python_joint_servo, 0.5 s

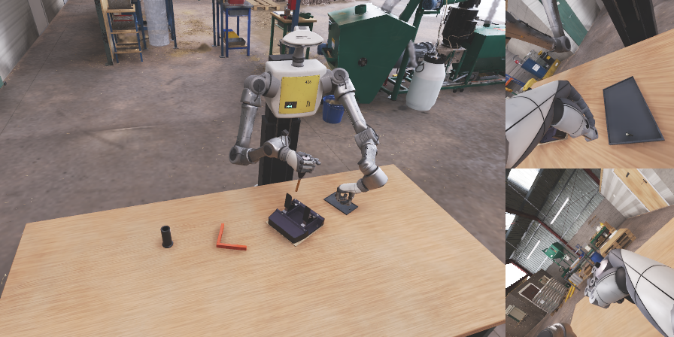R joints 22 20 -14 120 29 -43 89, 681 -105 1105, 34 94 -6, 94 -33 4, 0, tips 22 61 116, 21 37 77, 6 37 77, -10 33 71. L joints 51 19 -32 67 82 -99 -92, 650 73 818, 5 -9 -99, 68 73 -3, 0, tips 19 -45 122, 20 -57 122, 7 -48 68, -11 -47 60. Torso joints 733. Base. Camera 1713 -692 1892, -78 22 -58, 25 97 4
right.servo_j([0.377, 0.349, -0.242, 2.097, 0.500, -0.751, 1.558])
right.gripper.move(0.000)
right.move_thumb(0.022, 0.061, 0.116)
right.move_index(0.021, 0.037, 0.077)
right.move_middle(0.006, 0.037, 0.077)
right.move_ring(-0.010, 0.033, 0.071)
left.servo_j([0.893, 0.325, -0.551, 1.173, 1.426, -1.735, -1.611])
left.gripper.move(0.000)
left.move_thumb(0.019, -0.045, 0.122)
left.move_index(0.020, -0.057, 0.122)
left.move_middle(0.007, -0.048, 0.068)
left.move_ring(-0.011, -0.047, 0.060)
torso.move(0.733)
base.move(0.000, 0.000, 0.000)

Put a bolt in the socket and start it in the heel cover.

right.servo_j([0.379, 0.352, -0.243, 2.099, 0.498, -0.759, 1.560])
right.move_thumb(0.023, 0.068, 0.112)
right.move_index(0.022, 0.050, 0.062)
right.move_middle(0.006, 0.045, 0.060)
right.move_ring(-0.010, 0.043, 0.056)
left.servo_j([0.843, 0.346, -0.418, 1.281, 1.476, -1.596, -1.794])
left.move_thumb(0.019, -0.049, 0.120)
left.move_index(0.020, -0.054, 0.121)
left.move_ring(-0.011, -0.046, 0.061)
